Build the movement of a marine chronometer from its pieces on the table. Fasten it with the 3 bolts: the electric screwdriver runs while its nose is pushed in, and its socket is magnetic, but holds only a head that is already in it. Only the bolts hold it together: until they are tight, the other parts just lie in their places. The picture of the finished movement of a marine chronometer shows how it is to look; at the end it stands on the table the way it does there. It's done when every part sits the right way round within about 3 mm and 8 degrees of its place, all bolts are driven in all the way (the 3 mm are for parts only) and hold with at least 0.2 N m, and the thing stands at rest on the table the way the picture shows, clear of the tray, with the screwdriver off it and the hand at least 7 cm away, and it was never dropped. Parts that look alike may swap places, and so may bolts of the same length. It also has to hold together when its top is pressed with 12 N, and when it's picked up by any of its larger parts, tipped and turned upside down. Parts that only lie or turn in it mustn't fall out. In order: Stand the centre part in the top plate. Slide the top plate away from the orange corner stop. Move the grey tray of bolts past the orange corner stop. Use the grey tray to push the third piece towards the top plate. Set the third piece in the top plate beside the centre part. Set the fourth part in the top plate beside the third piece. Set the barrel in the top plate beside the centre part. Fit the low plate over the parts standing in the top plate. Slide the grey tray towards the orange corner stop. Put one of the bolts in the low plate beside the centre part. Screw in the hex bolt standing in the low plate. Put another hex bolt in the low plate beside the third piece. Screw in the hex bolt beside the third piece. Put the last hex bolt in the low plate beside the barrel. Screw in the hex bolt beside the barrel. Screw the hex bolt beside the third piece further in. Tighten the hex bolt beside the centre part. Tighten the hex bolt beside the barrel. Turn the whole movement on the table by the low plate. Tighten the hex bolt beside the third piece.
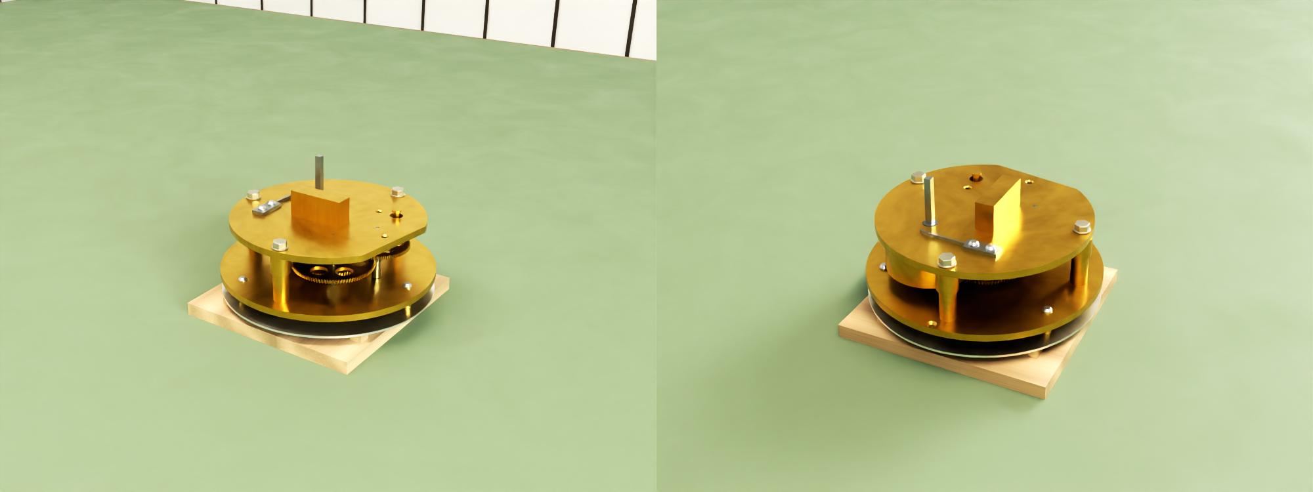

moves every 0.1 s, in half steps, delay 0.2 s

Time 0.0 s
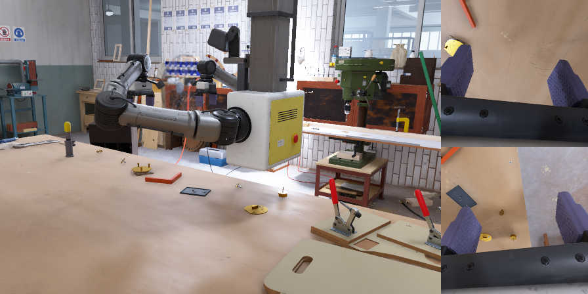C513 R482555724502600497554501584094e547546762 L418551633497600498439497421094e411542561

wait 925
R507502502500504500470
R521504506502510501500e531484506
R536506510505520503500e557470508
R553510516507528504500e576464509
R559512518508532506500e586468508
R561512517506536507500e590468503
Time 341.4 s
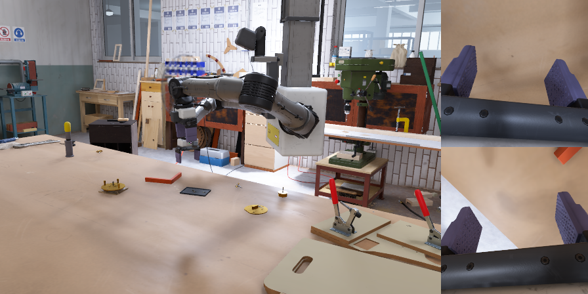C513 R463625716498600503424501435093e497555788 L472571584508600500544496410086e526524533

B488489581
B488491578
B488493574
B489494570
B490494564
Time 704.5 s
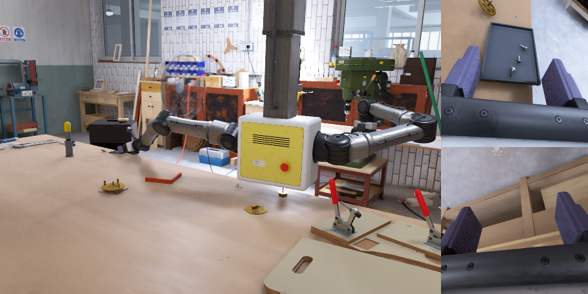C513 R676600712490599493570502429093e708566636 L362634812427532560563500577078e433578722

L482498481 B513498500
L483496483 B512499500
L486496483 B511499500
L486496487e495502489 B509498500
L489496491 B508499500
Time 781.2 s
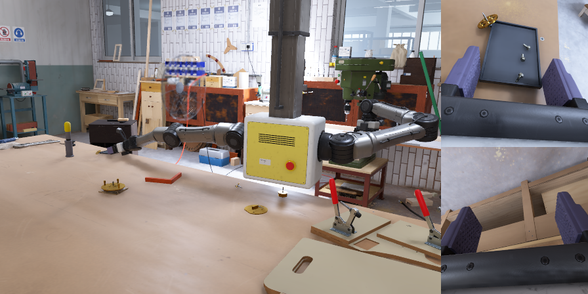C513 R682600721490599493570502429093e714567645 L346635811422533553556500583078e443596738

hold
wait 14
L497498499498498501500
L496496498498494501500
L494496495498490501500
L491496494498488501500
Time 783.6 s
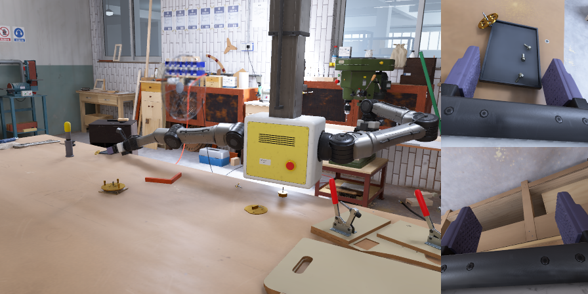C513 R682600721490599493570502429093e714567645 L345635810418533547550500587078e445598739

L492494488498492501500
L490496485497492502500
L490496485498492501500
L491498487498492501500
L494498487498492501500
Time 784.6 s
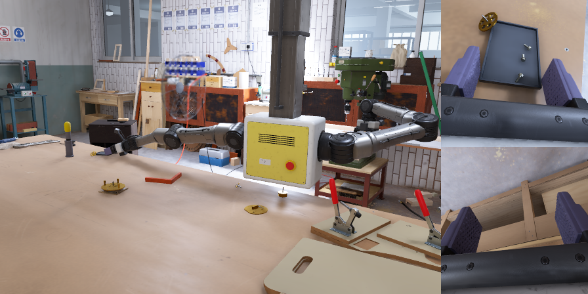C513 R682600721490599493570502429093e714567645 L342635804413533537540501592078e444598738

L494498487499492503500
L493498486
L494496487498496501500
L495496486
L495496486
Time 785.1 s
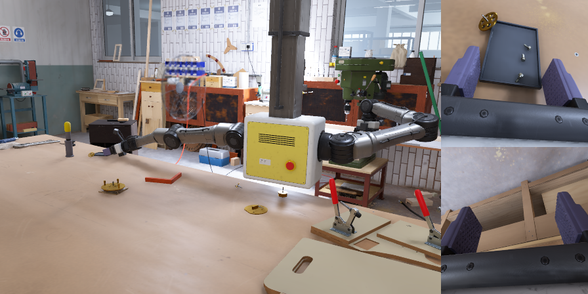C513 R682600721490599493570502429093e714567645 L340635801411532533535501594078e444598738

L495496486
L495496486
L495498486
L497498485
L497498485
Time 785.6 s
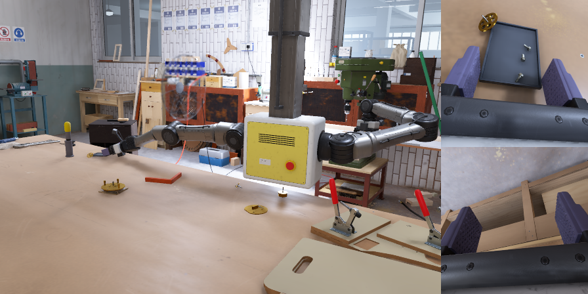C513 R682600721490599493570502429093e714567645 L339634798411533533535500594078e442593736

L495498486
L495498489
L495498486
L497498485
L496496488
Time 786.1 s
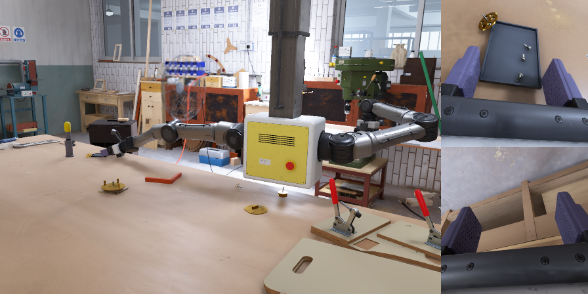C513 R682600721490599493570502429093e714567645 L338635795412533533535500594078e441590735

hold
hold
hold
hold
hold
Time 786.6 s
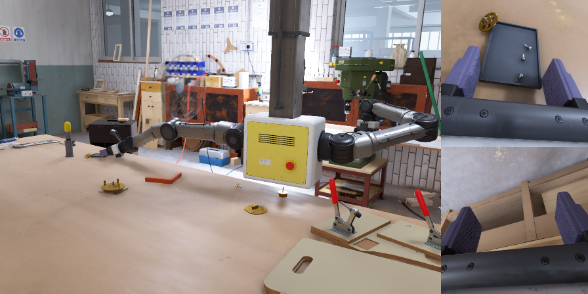C513 R682600721490599493570502429093e714567645 L338634793411533532534501594078e441588734

hold
hold
hold
hold
hold
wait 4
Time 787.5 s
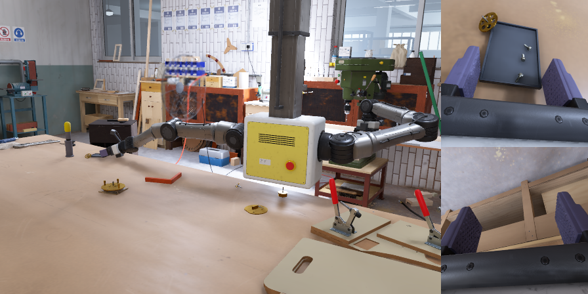C513 R682600721490599493570502429093e714567645 L338634793411533532534501594078e441588734

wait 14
L500498500
L499500503499498498500
L501500504
L501502504498500497500
L499504503
L499504503499502496500
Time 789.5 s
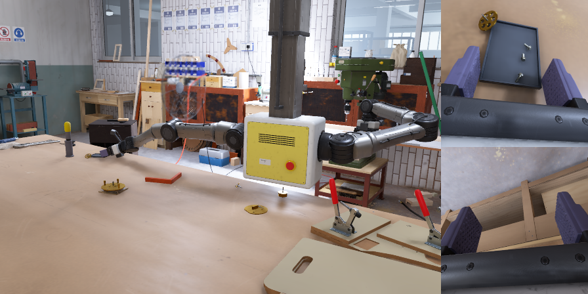C513 R682600721490599493570502429093e714567645 L338635794411534531533501594078e441589735

L498504504498502494500
L498502504497500495500
L498502504498500497500
hold
hold
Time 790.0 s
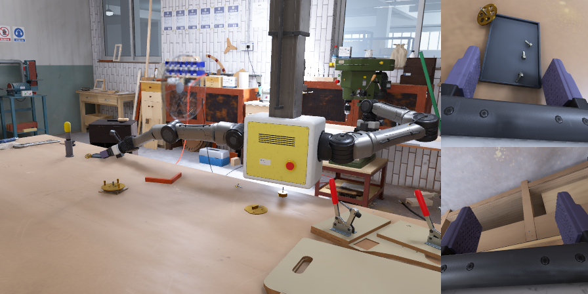C513 R682600721490599493570502429093e714567645 L338637794413538530533501594078e442591735

hold
hold
hold
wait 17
L497500502500502500514
L497500502500502500509
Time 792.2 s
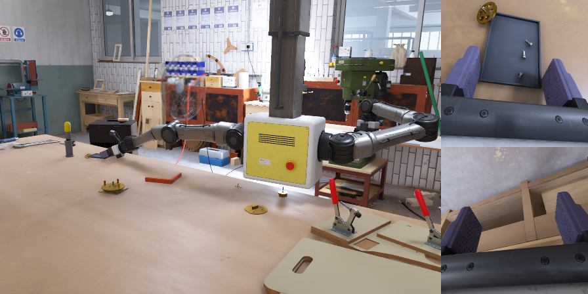C513 R682600721490599493570502429093e714567645 L338637794413539530533500594078e442591735

hold
L498498501498500501500
hold
hold
hold
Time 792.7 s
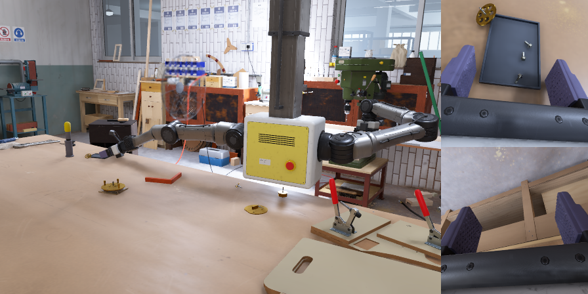C513 R682600721490599493570502429093e714567645 L338637794413539531534500594088e442592735

L500504500
L497504502
L495502503
L496500501500502500500
L497502499
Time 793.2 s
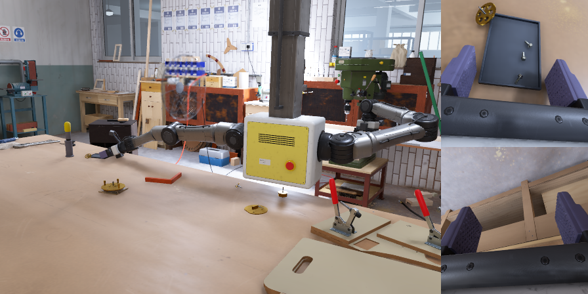C513 R682600721490599493570502429093e714567645 L338637794413539531534501594087e442593735

L498502501
hold
L498500501
hold
L500500500500500500460
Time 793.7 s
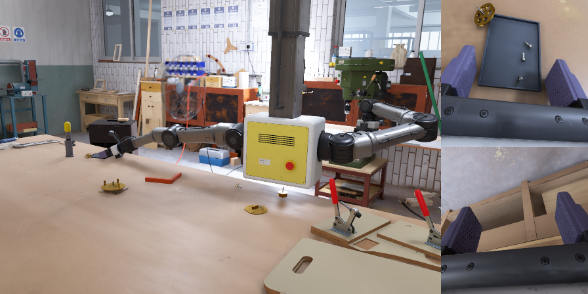C513 R682600721490599493570502429093e714567645 L337637795413539532535501594087e443597736

L500500500500500500460
L500500500500500500460
L500500500500500500460
L500500500500500500490
L500500500500500500490
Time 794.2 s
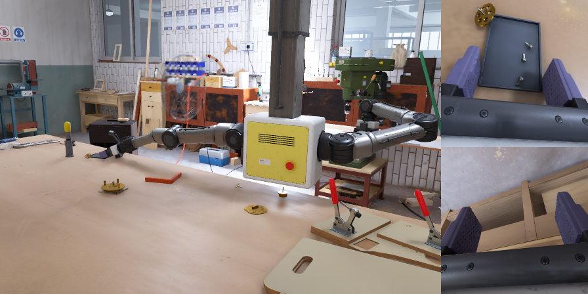C513 R682600721490599493570502429093e714567645 L337637794413539531534501594078e443598736

L500500500500500500490
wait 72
L498498501
L498494501501500502500
L496490501502500506500
L494486502503500508500
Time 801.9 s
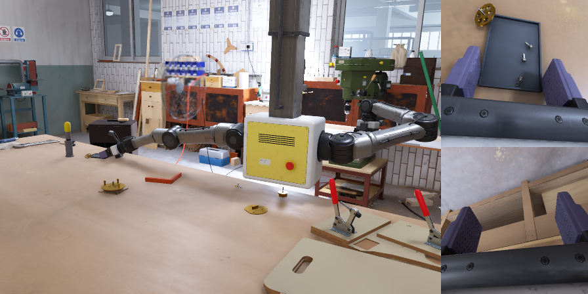C513 R682600721490599493570502429093e714567645 L337637794413539531534501594078e443598736

L493484500503500508500
L491482501503500508500
L492484498
L493486493
L494492487
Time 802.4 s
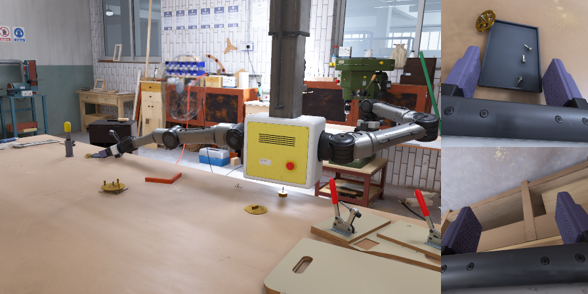C513 R682600721490599493570502429093e714567645 L336636794412535532534500594078e443598736

L493496486
L494498487
L495496486
L495496486
L494496485
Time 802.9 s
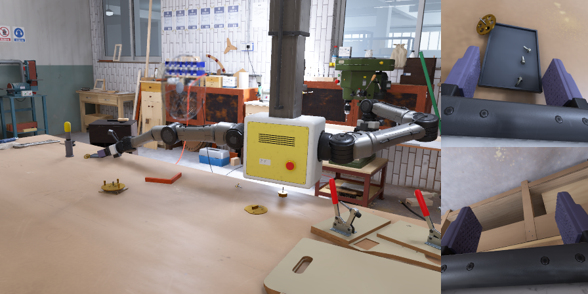C513 R682600721490599493570502429093e714567645 L335635792412534533535500594078e442593735

L494498485
L495498486
L495498486
L495496486
L495496486
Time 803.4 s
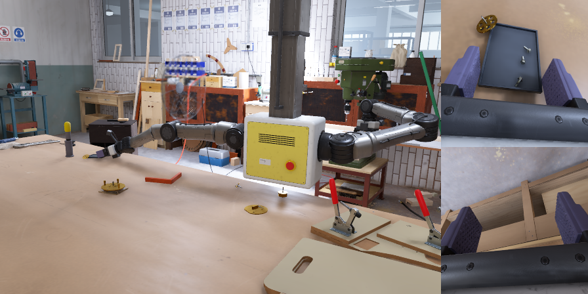C513 R682600721490599493570502429093e714567645 L334635789412534533535500594078e441590734

L495498486
L493498493
L491498497
L489498498498496501500
L488496501
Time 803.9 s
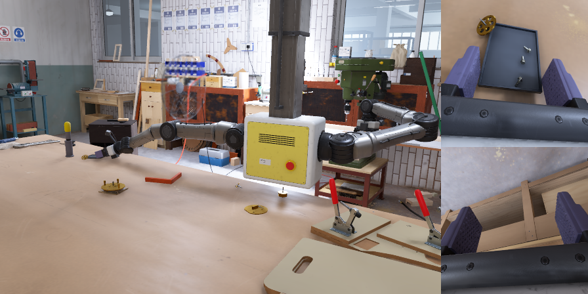C513 R682600721490599493570502429093e714567645 L333635787412534533535500594078e441589734

L489496498499494503500
L489494495499492503500
L490496490498492501500
L494496487498490501500
L494496487499490503500
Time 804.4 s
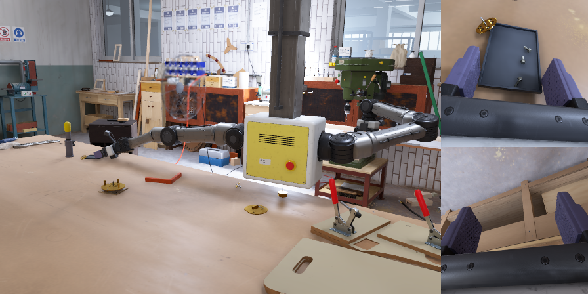C513 R682600721490599493570502429093e714567645 L332635786410534529531500595078e441596734

L494496487501492502500
L493496486500492500500
L493496486498492501500
L495496486499492503500
L495498486499490503500
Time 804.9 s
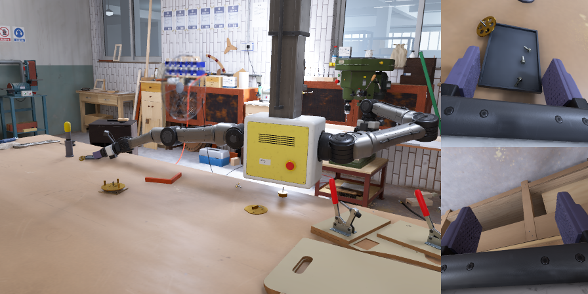C513 R682600721490599493570502429093e714567645 L330635783409534523524500597078e441596734

L495496486500492500500
L495498486500490500500
L494496485498490501500
L496500483498490501500
L497498485497492499500
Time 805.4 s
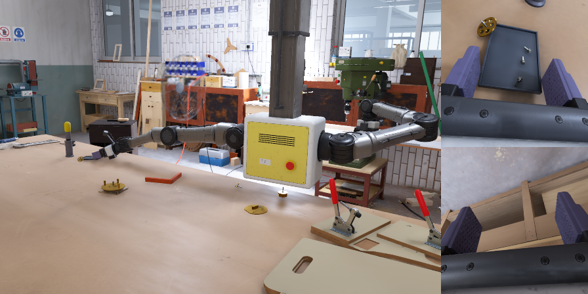C513 R682600721490599493570502429093e714567645 L330634780407533518519500598078e441596733

L497498485497492499500
L497496485498492501500
L499496484498490501500
L499496484500490500500
L497498485500492500500
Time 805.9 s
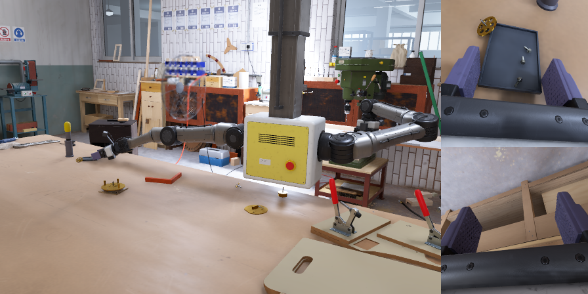C513 R682600721490599493570502429093e714567645 L329635777406533512512500599078e441596733

L495498486498492501500
L495496486498492501500
L497496485498492501500
L497496485497490499500
L498498487498490501500
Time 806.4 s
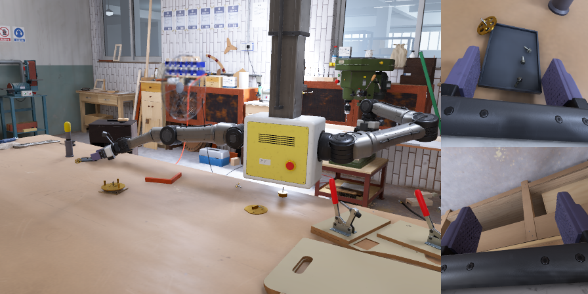C513 R682600721490599493570502429093e714567645 L328635773406533505505500600078e441595733

L498500487498490501500
L500498486498492501500
L500498486497492499500
L499496484497490499500
L499498484500490500500
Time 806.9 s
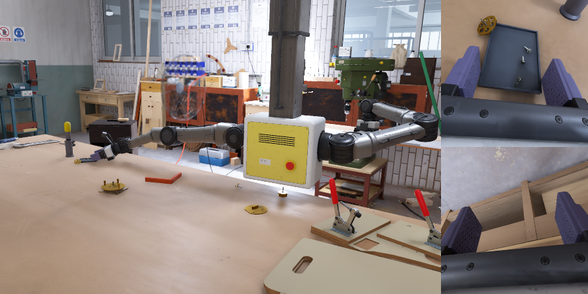C513 R682600721490599493570502429093e714567645 L328635770406533499498500600078e441596733

L499498484500492500500
L500498486497492499500
L499498488497492499500
hold
L501498497
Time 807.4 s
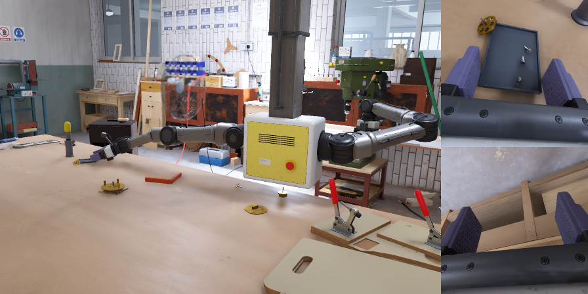C513 R682600721490599493570502429093e714567645 L328635766406533492492500600078e441596733

hold
hold
hold
hold
hold
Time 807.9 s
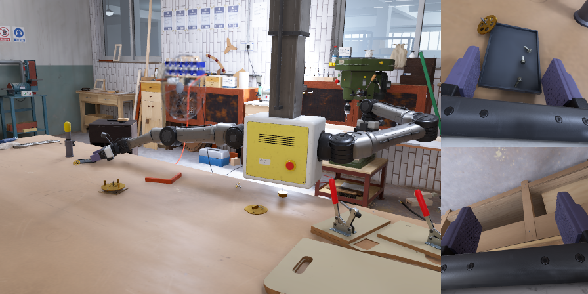C513 R682600721490599493570502429093e714567645 L328635766406533491490500600078e441596733

hold
hold
hold
hold
hold
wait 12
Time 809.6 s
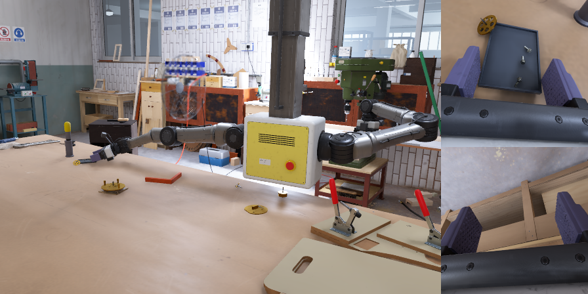C513 R682600721490599493570502429093e714567645 L328635766406533491490500600078e441596733

hold
hold
hold
hold
hold
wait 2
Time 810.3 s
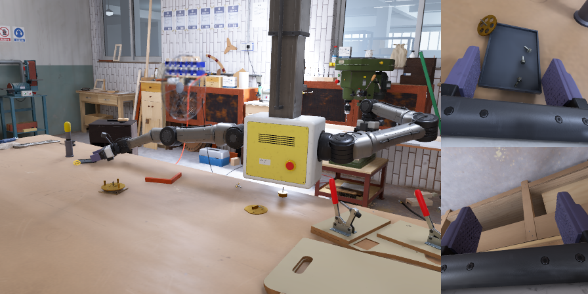C513 R682600721490599493570502429093e714567645 L328635766406533491490500600078e441596733

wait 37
L501498497498498501500
L500496493498496501500
L499496488498494501500
L497496485498492501500
L496496483
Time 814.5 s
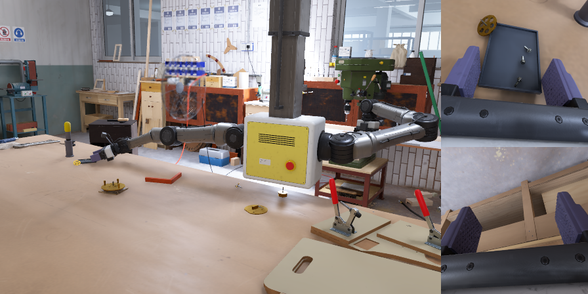C513 R682600721490599493570502429093e714567645 L328635765406533490490500599078e441596733

L497496482497492502500
L499496484
L498498487498494501500
L498496487499494498500
L498496487499492498500
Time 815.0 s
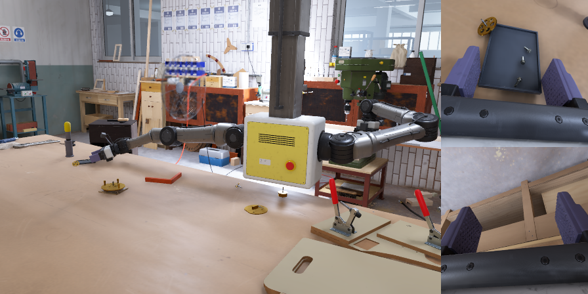C513 R682600721490599493570502429093e714567645 L327635762406532486485501599078e440596733

L499496484497492499500
L500498486498494501500
L498498487498494501500
L498498487498494501500
L500498486498492501500
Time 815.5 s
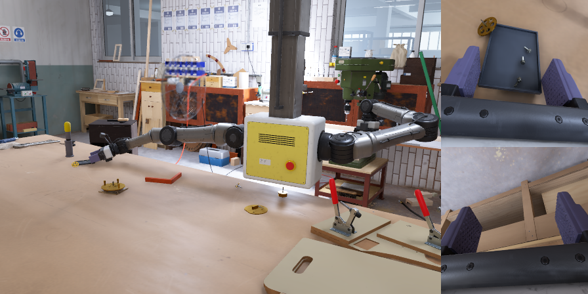C513 R682600721490599493570502429093e714567645 L327635759407532481480501598078e440596732

L499498484497492499500
L499498484499494498500
L498498487498494501500
L498496487498492501500
L500498486497492499500
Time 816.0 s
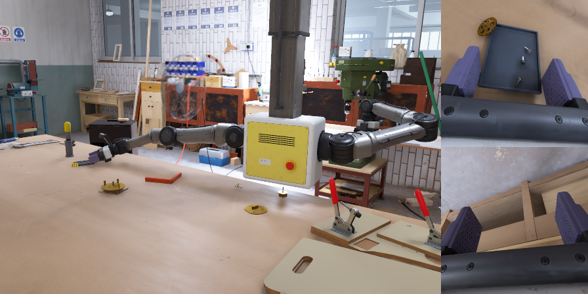C513 R682600721490599493570502429093e714567645 L327635755408533477476500597078e440596732

L501496484497494499500
L501498484498494501500
L501496484500492500500
L500498486500492500500
L501498484497492499500
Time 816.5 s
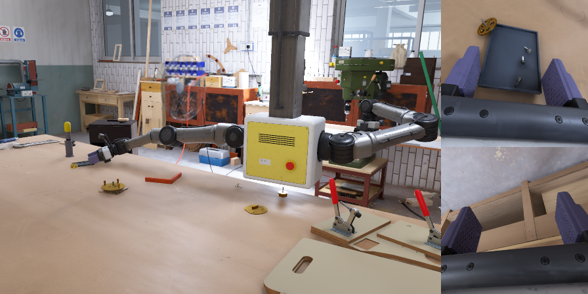C513 R682600721490599493570502429093e714567645 L327635752409532473472501596078e440596731

L501498484497492499500
L501496484497490499500
L503496486498490501500
L504496485498492501500
L504496485500492500500
